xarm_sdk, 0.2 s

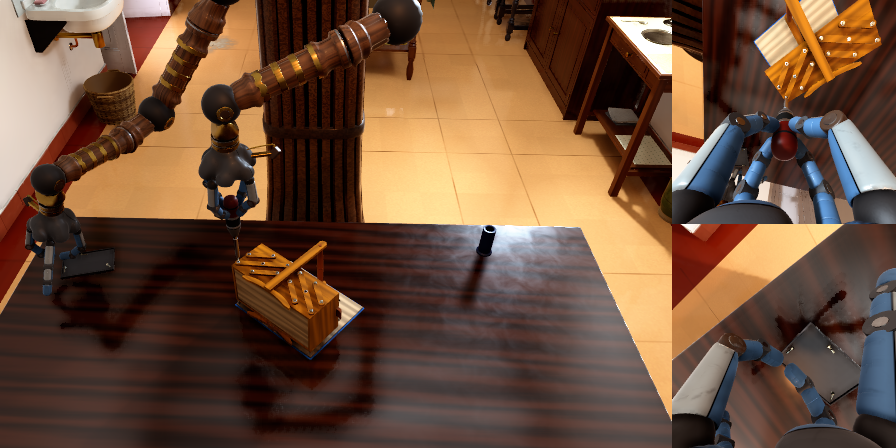R 555 -727 815, 3 -20 -98, -17 96 -20, 10, tips 0 -15 163, 143 0 160, 0 15 163, -146 0 158. L 674 -179 1112, -4 -3 -100, 49 87 -5, 28, tips 0 23 177, 22 0 177, 0 -24 178, -24 0 178. Base. Camera 1720 48 1982, -75 2 -66, 1 100 2
right.set_servo_cartesian([555.2, -726.7, 815.4, -168.2, -0.3, -170.2])
right.set_gripper_position(43)
right.move_thumb(0.0, -14.7, 162.6)
right.move_index(143.5, -0.1, 159.9)
right.move_middle(-0.1, 14.8, 162.7)
right.move_ring(-145.6, 0.1, 157.6)
left.set_servo_cartesian([673.8, -179.2, 1111.6, -177.3, -1.0, 150.8])
left.set_gripper_position(121)
left.move_thumb(0.0, 23.2, 177.5)
left.move_index(22.1, -0.4, 177.4)
left.move_middle(0.4, -24.2, 178.0)
left.move_ring(-23.9, -0.2, 177.8)
base.move(0.0, 0.0, 0.0)

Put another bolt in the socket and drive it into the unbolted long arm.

right.set_servo_cartesian([555.2, -726.7, 815.5, -168.2, -0.3, -170.2])
right.set_gripper_position(42)
right.move_thumb(0.0, -15.1, 162.6)
right.move_index(146.8, -0.1, 156.6)
right.move_middle(-0.1, 14.9, 162.6)
right.move_ring(-145.7, 0.1, 157.5)
left.set_servo_cartesian([673.8, -179.0, 1110.5, -177.2, -0.9, 150.8])
left.set_gripper_position(55)
left.move_thumb(2.0, -5.0, 158.8)
left.move_index(-14.0, 0.5, 153.2)
left.move_middle(-0.6, 19.6, 145.2)
left.move_ring(14.1, 0.6, 150.8)
base.move(0.1, 0.1, 0.0)
